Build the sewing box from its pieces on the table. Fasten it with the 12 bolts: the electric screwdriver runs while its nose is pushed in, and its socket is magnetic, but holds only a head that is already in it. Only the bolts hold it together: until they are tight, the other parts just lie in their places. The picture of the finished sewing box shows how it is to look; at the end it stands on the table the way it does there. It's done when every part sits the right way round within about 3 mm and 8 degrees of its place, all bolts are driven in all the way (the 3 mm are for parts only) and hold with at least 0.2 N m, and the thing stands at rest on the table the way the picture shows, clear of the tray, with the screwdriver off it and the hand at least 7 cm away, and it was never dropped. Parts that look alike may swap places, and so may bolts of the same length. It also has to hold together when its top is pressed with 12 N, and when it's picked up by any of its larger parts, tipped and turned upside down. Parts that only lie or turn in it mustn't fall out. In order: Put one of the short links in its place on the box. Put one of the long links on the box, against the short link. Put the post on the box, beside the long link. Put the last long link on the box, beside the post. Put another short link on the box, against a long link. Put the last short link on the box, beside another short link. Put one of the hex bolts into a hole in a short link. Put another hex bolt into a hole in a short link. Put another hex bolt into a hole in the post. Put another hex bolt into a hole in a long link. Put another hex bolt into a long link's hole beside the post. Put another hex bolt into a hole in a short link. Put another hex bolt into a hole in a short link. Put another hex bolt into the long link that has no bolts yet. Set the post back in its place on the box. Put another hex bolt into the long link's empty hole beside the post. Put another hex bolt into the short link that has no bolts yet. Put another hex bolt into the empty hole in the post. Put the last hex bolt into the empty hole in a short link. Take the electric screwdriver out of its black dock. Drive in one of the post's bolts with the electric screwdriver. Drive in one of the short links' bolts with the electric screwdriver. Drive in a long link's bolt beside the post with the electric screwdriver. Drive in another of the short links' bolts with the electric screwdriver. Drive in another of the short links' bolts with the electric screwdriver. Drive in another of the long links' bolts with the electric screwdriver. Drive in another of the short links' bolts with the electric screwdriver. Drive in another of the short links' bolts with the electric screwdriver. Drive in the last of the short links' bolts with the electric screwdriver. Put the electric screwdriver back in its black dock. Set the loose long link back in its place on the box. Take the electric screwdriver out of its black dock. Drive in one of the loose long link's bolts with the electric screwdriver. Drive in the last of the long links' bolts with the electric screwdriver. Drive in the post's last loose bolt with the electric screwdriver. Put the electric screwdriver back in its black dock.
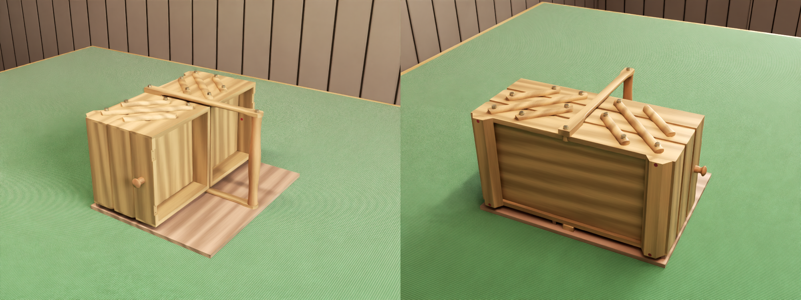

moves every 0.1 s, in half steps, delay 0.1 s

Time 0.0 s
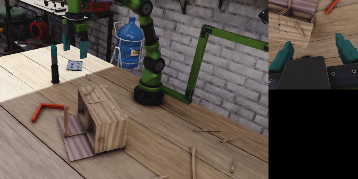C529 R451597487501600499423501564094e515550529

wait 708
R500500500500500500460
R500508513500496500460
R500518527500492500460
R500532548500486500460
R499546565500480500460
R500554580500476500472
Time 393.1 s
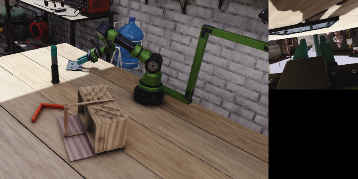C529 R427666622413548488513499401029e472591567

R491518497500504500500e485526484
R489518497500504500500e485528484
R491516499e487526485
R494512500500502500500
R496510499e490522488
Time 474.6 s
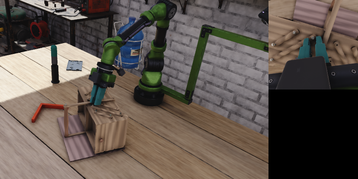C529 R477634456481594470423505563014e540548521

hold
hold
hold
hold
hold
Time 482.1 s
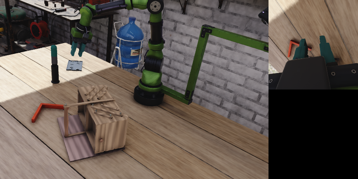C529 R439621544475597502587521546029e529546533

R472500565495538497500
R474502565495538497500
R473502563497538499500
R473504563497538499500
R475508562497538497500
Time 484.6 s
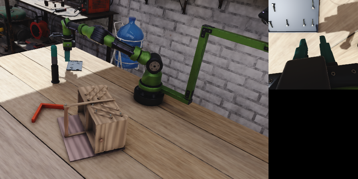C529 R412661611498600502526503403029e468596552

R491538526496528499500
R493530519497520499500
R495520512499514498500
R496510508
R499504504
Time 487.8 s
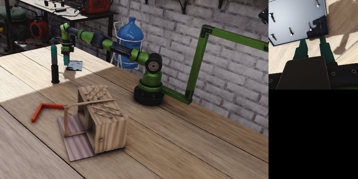C529 R410669616500600500506500400029e466606562

R509510501500494500500
R513514502500490500500
R515516502500490500500e497502482
R513514500
R506512498500496500500
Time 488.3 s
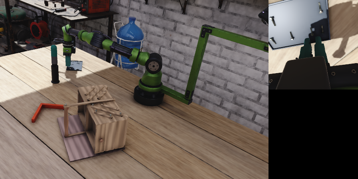C529 R413672617500600500511500401011e466606560

R502510499
R500512500
R500512500
R500512500500500500489
R500514500
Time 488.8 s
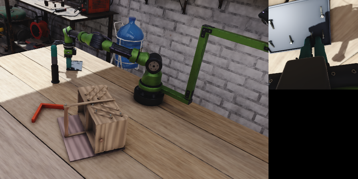C529 R413674616500600500513500401010e466607559

hold
hold
hold
hold
hold
hold
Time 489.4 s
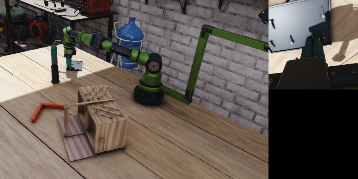C529 R413674617499600500513500401006e465607559

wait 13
R501508497
R501498497499498498500
R503490497499492498500
R503488497500482500500
R506492498500472500500
R508496498500466500500
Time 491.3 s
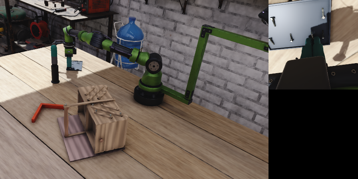C529 R414673616500600500523500403006e466605559

R508498500500462500500
R508500500500462500500
R508500500500462500500
R508498498500462500500
R508500498500462500500
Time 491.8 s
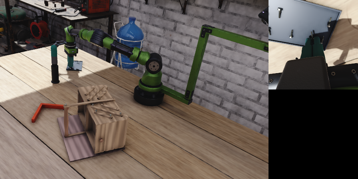C529 R416672616499600500555500416006e467601558

R508500498500462500500
R508500498499462498500
R508498500499462498500
R508500500500464500500
R508500500500464500500e503490495
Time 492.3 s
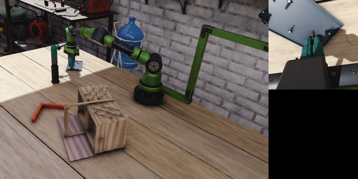C529 R418672615500600500580500440006e468598558

R508500498500462500500
R508498500500462500500
R508498500500462500500
R508500498500462500500
R508500498500462500500
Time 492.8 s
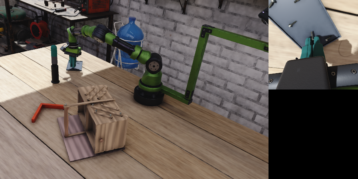C529 R420672615499600500596501472006e469594557

R508500498500462500500
R508500498500464500500
R506500498500464500500
R506502500499466498500
R506502500500470500500
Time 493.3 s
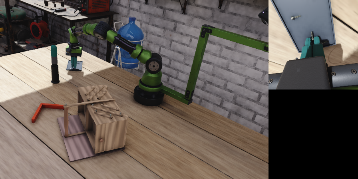C529 R422672614499600500600501506006e470591558

R506502498500476500500
R503506497500484500500
R502510499500492500500
R502514499500496500500
R502514499
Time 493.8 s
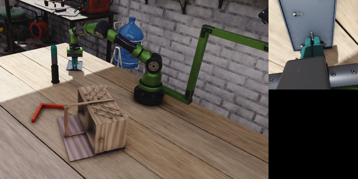C529 R423673614499600500597501522006e471589559

hold
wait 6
R502508499500500500514
R502502499500500500506
R501500502
hold
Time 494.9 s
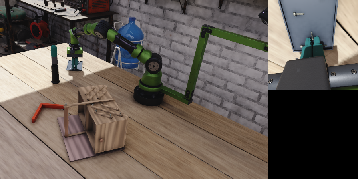C529 R423674614499600500597501523006e471589559

hold
hold
hold
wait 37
R501494497
R503480497499498498500
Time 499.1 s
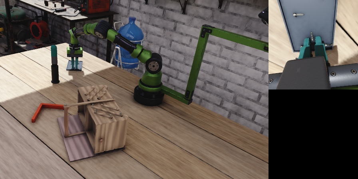C529 R423674614499600500597501523012e471589559

R505464496503494495517
R511452496507486489500
R519448494512478484500e505480469
R523444493513474481500
R524442490513472481500
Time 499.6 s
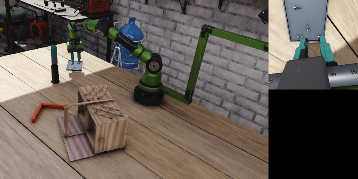C529 R427663613508600506593491534029e473585555

R525440492513470481500
R525442494512470479500
R524442495512472479500
R521442493512472479500
R523442493511470480500
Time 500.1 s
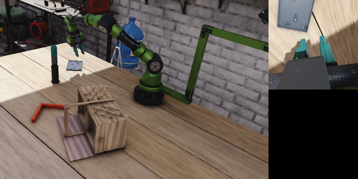C529 R433647611521595522578470555029e476578547

R525442492511470480500
R525442492508470479500
R522442491506470477500
R522444491506470477500
R520444490504470478500
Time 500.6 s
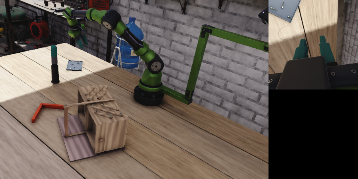C529 R439631609530588537552453571029e482571540

R519446492504470478500
R517446493506470479500
R518446490506470479500
R518446490506470479500e527482473
R520448492509470481500
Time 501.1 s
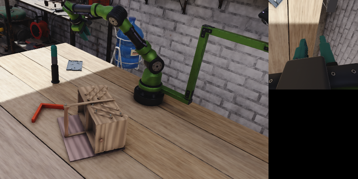C529 R445617607534580550520442579029e489565535

R519450492509470481500
R518456490509470481500
R512472490507470481500
R498504494504470480500
R486532502502470479500
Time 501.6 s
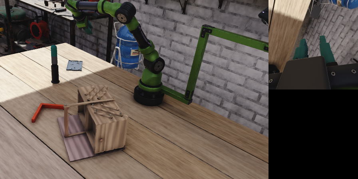C529 R448606605530570565487436576029e498559529

R483546505502470479500
R481548508502470479500
R481548508502470479500
R482548510502470479500
R480548510504470480500
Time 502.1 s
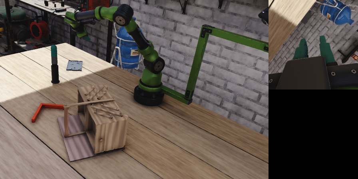C529 R444618606525563573454441566029e496561527

R479548513506470479500
R478550511506470479500
R478548509507468481500
R480548508507470481500
R480548508506470479500
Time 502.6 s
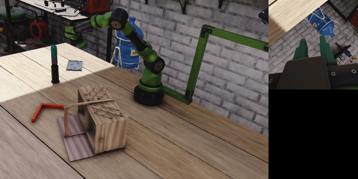C529 R438631609514555582427449546029e491566525

R478548511504470478500
R478548511504470478500
R478548511504470478500
R480548508504472478500
R480548508503470476500
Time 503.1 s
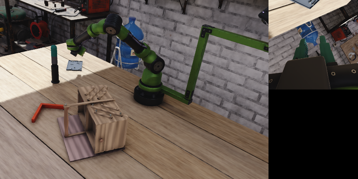C529 R432644612501550587409465522029e485572524

R480548508503470476500
R481548508504472478500
R481548506504472478500
R481548506502472479500
R481544506502474480500
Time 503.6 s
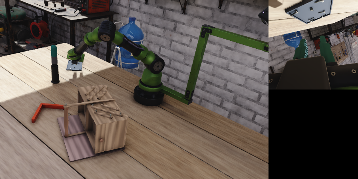C529 R427657614489548587401486495029e479580523

R483536505503476482500
R486528502502482487500
R492520502501488491500
R494512502501492496500
hold
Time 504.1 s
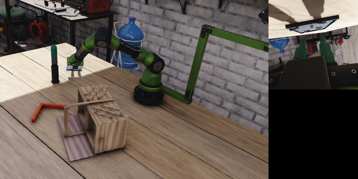C529 R424666615480549585402499478029e475587522

hold
hold
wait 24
R499504503499500498483
R497512505499504498500
R499516509500506500500
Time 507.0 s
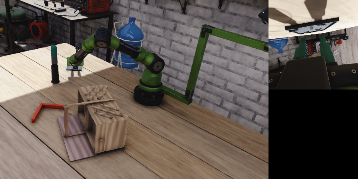C529 R423666616480549585402499478029e475588522

R499518509
R496516508500504500500
R497512505
R497508505
R499508503
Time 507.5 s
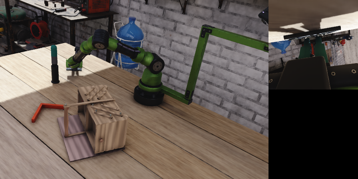C529 R422670618484549586402499482012e472591525

R499510504
R501510504
R501506504
R500504500
R500504500500500500488
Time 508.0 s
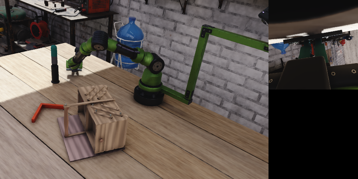C529 R422672619484549586402499482012e471593525

hold
hold
hold
hold
hold
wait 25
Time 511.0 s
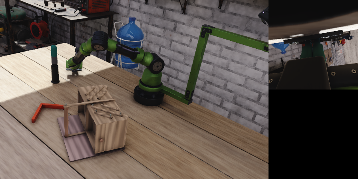C529 R422672619484548586402499482006e471593525

hold
hold
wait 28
R499496498
R499480496
R507456489496502499500
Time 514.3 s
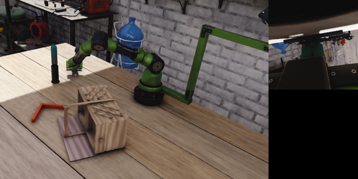C529 R422672619484548586402499482006e472593525

R524438478491506499500
R539428463487510498500
R546428452482512497500
R549428449480512496500
R553428448480514496500
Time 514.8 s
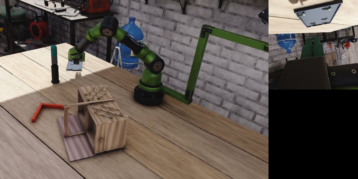C529 R429656611489556582401499487006e483573528

R553428448480514498500
R553430450479514498500
R554430452479514498500
R553430448479514498500
R554430443480514498500
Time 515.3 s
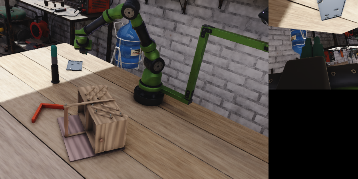C529 R443637598499571570400499499006e506553534

R552430440479514498500
R551432436479514500500
R549436430479514500500
R547444422477516501500
R547452414477516501500
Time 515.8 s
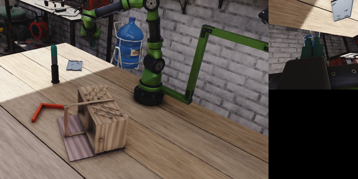C529 R457619581506583555401500510006e527545542

R543462409477514501500
R539472402478514503500
R533482398478516503500
R528490395480514504500
R529496397480514504500
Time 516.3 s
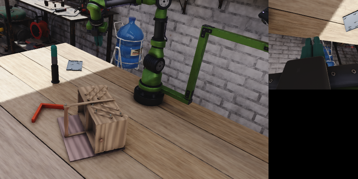C529 R468609557509593536403501523006e539544549

R534500399480514504500
R538502400480514504500
R542504401481512506500
R546504404479512507500
R546502406479512507500
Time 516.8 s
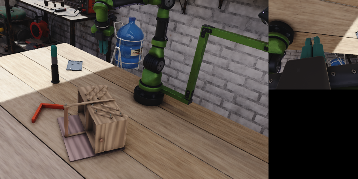C529 R477609530508598519406501534006e543544552

R548504405479514507500
R548506405480514508500
R546510404480514508500
R539512402480514508500
R532518400480514510500
